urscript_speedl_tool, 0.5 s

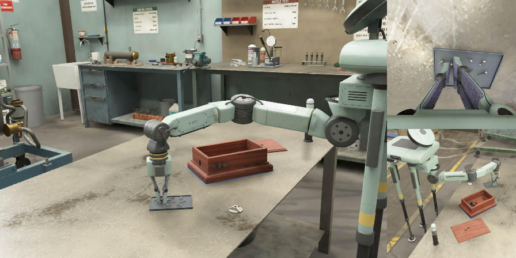R -132 579 1191, 1 100 1, 99 -1 12, 6. Base. Camera 1359, -1 27 96, 100 3 0

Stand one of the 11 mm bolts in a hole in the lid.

speedl(in_tool([0.012, 0.007, -0.016, 0.00, 0.00, 0.00]), a=5)
rq_move(244)
set_base([0.000, 0.000, 0.000])
